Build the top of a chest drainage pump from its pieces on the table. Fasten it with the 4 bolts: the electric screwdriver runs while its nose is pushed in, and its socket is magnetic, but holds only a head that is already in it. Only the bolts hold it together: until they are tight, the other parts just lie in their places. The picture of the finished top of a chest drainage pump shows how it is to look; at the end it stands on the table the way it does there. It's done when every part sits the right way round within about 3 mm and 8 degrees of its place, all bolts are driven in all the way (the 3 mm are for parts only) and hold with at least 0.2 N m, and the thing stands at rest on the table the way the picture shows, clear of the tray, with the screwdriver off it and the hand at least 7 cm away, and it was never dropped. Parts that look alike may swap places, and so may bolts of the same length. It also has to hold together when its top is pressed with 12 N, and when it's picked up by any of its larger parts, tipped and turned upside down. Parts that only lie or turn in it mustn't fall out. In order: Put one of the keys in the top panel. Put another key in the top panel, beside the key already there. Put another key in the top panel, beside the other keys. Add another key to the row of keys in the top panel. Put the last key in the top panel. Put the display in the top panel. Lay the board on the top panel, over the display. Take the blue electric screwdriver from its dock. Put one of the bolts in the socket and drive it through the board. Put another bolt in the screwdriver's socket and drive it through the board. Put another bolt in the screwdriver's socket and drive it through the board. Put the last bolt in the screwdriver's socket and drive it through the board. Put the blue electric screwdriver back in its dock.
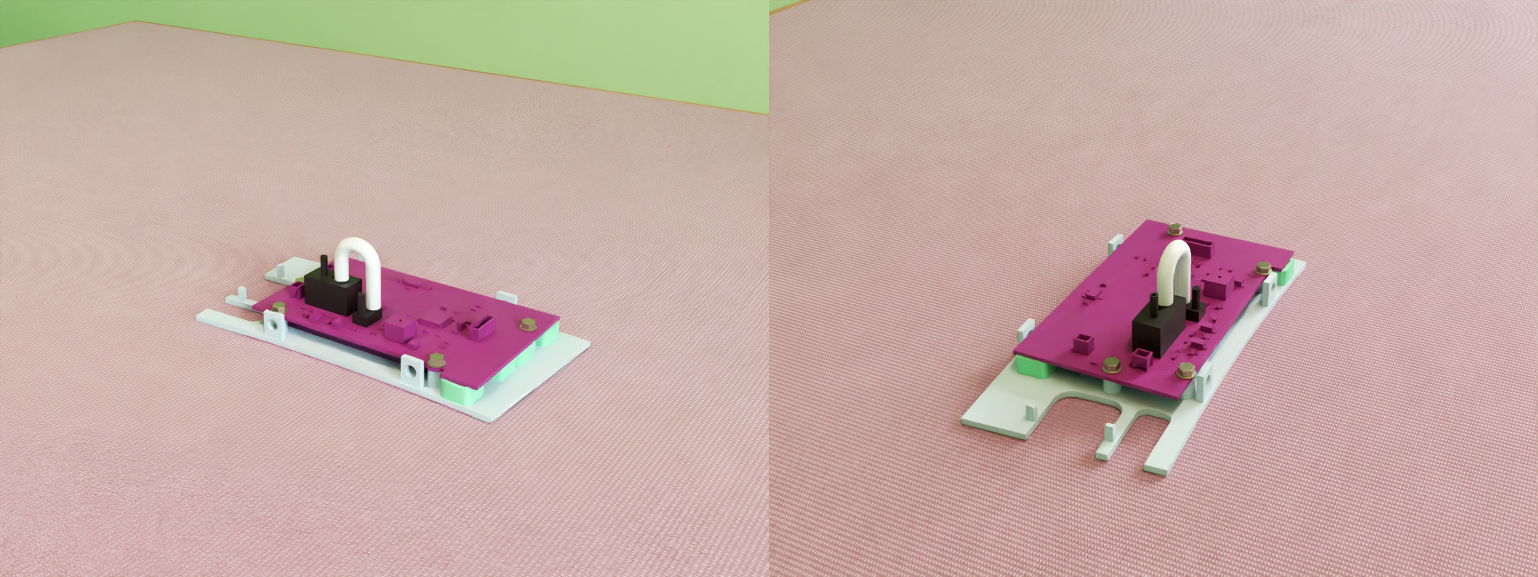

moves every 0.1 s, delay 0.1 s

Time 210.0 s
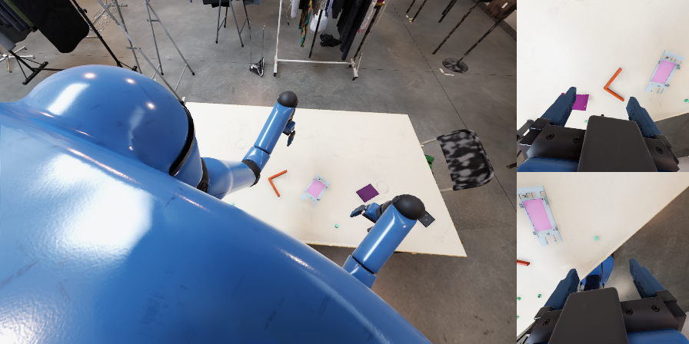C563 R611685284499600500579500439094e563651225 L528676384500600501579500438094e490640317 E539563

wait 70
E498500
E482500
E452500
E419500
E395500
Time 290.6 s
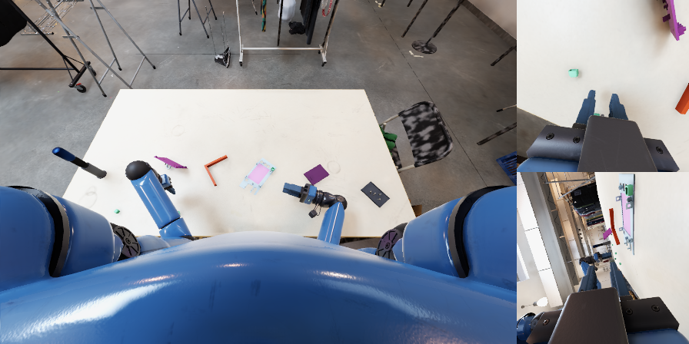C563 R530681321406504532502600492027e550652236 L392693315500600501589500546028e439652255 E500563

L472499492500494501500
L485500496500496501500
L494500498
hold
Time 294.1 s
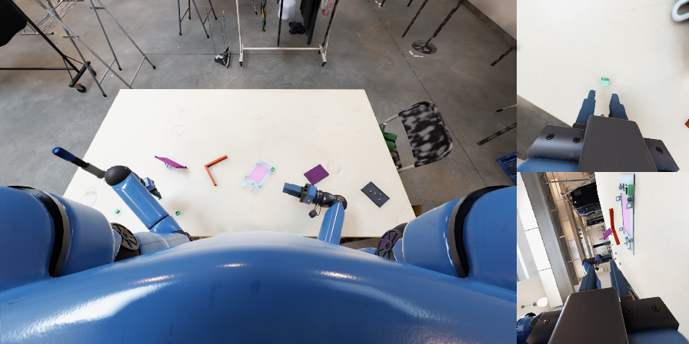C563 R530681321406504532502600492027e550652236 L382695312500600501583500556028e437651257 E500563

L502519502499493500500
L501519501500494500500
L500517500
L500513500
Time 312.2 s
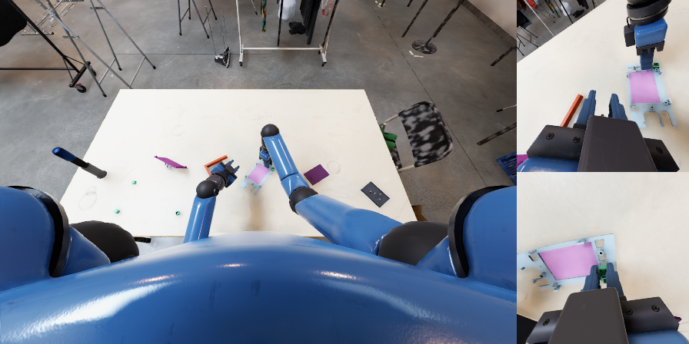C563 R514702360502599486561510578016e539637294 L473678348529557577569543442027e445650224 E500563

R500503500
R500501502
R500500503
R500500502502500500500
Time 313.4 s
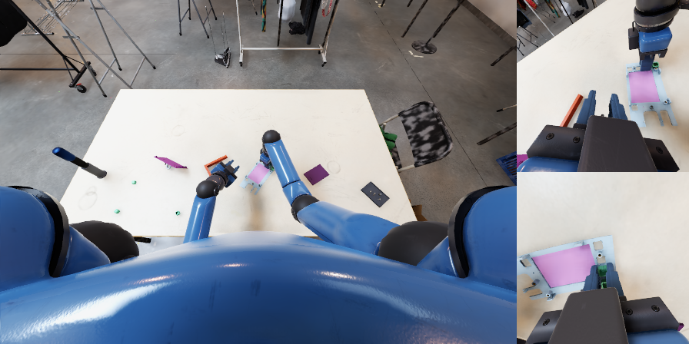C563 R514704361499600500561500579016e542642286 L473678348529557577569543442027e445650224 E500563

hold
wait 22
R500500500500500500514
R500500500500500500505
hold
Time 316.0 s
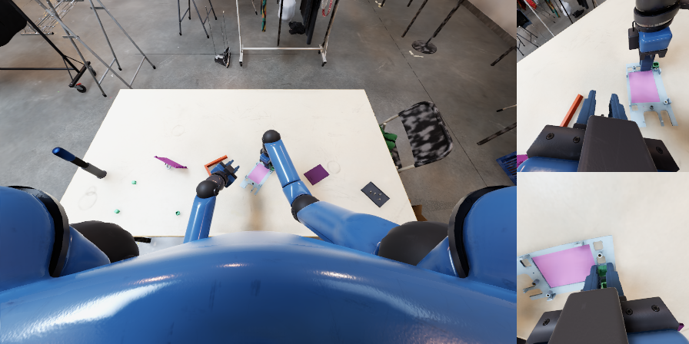C563 R514704361499600500561500579016e541642286 L473678348529557577569543442027e445650224 E500563

hold
hold
hold
R500498500
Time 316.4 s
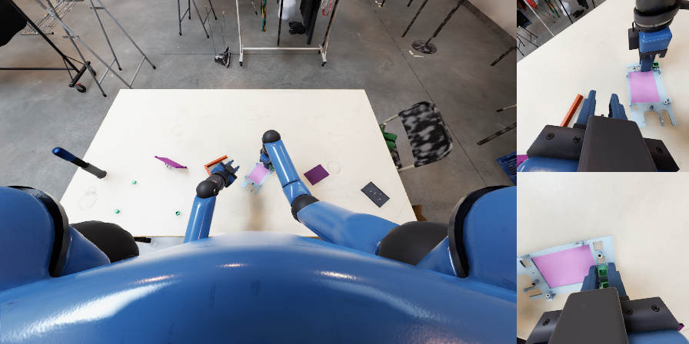C563 R514704361499600500561500579021e541642286 L473678348529557577569543442027e445650224 E500563

R500491500
R500484500
R500481500
R500482500
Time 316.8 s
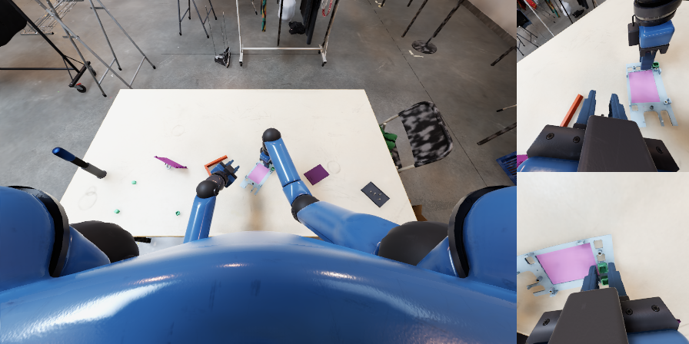C563 R514698361499600500561500579021e542642286 L473678348529557577569543442027e445650224 E500563

R500489500
hold
hold
hold
hold
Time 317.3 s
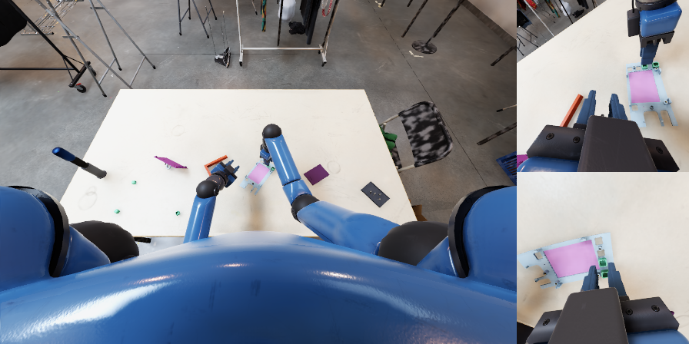C563 R514696361499600500561500579021e541642286 L473678348529557577569543442027e445650224 E500563

hold
hold
hold
R500499500
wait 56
L497500500499499500500
L490502500498497500500
L480505501496494499500
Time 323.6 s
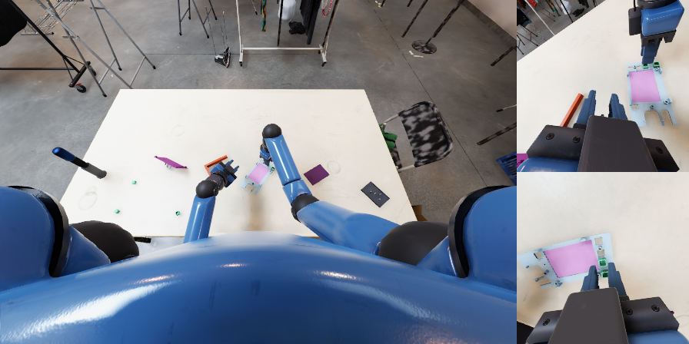C563 R514696361499600500561500579021e541642286 L471678348528558577570542443027e445650224 E500563

L467509501493489498500
L456511501490485498500
L449512499489483498500
L445512497489482497500
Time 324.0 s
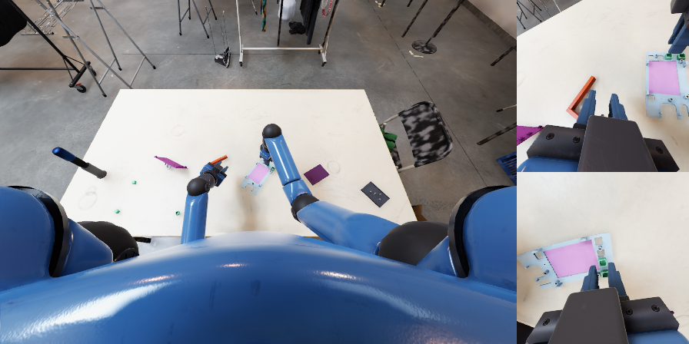C563 R514696361499600500561500579021e541642286 L453683348514567572582532454027e449650226 E500563

L444511495489482497500
L444511493489481497500
L445510493489481497500
L446510491489481496500
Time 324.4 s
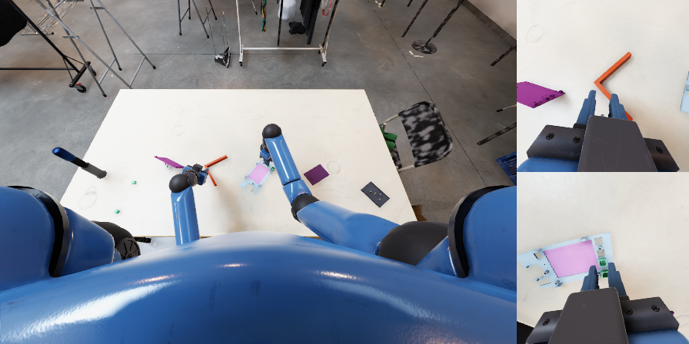C563 R514696361499600500561500579021e541642286 L428688345500578562594521474027e452652233 E500563

L447509488490481496500
L447508485491481496500
L446508483491481495500
L447507482490481495500
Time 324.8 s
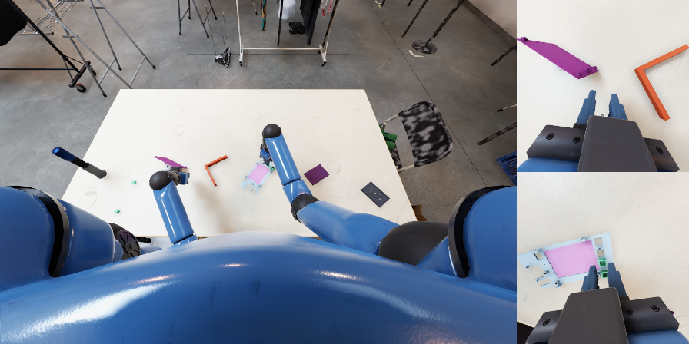C563 R514696361499600500561500579021e541642286 L405692338490587549599511500027e450652242 E500563

L448505481490480495500
L449503479491480495500
L450502476491480495500
L451501475492480494500
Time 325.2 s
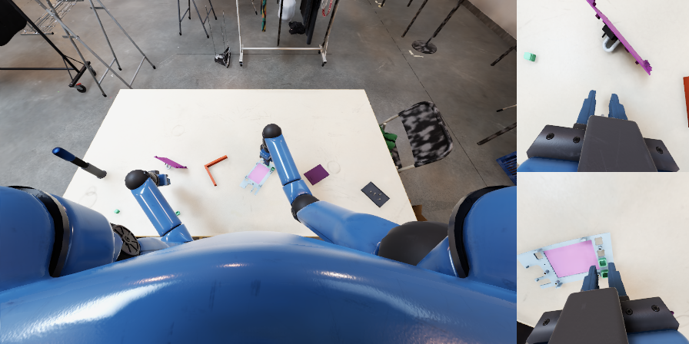C563 R514696361499600500561500579021e541642286 L383694328486593533596504529027e443652251 E500563

L452500474492480494500
L453500472492480494500
L454499471492480494500
L455499469492479493500
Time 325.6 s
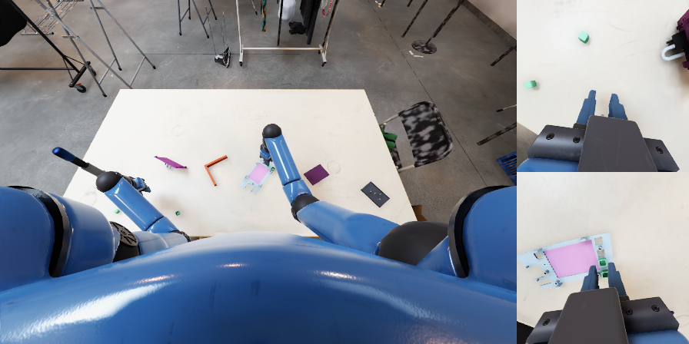C563 R514696361499600500561500579021e541642286 L362694316488598518583500556027e431650259 E500563

L456500468492479493500
L458500468493480493500
L463498468493481494500
L470497472494483495500
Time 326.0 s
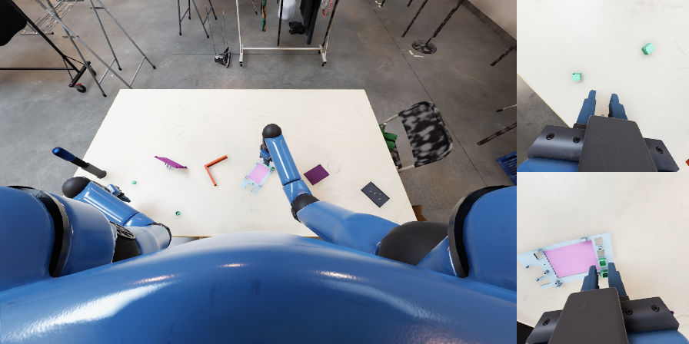C563 R514696361499600500561500579021e542642286 L344694302496600505561499579027e416645263 E500563

L480498481496488496500
L489498489498493498500
L495498496
hold
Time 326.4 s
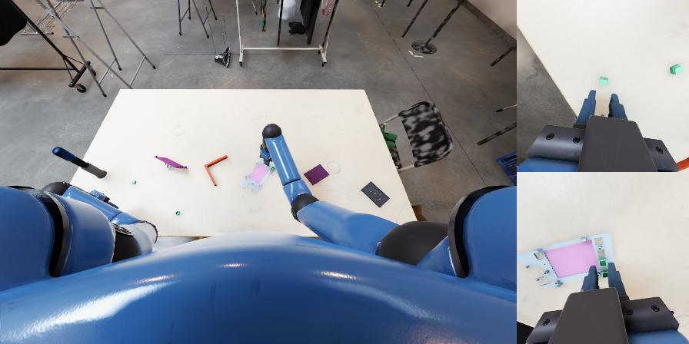C563 R514696361499600500561500579021e542642286 L338693296499600501551500586027e409642263 E500563

hold
hold
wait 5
L500500499
hold
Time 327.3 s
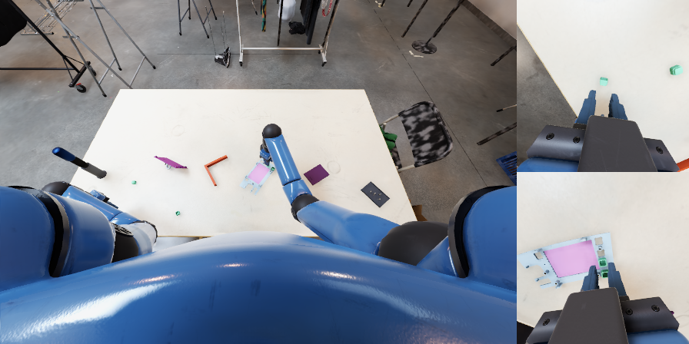C563 R514696361499600500561500579021e541642286 L337693296499600501551500586027e409642263 E500563

hold
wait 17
L500501500
L500505500
L500511500500499500500
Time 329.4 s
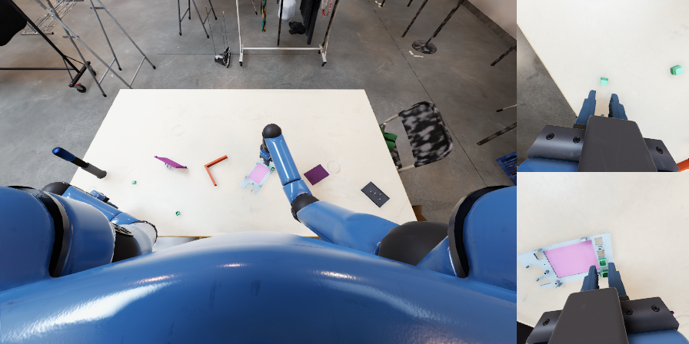C563 R514696361499600500561500579021e541642286 L337694296499600501551500586027e409642263 E500563

L500516500
L500518499500499500500
L500517499
L500514500
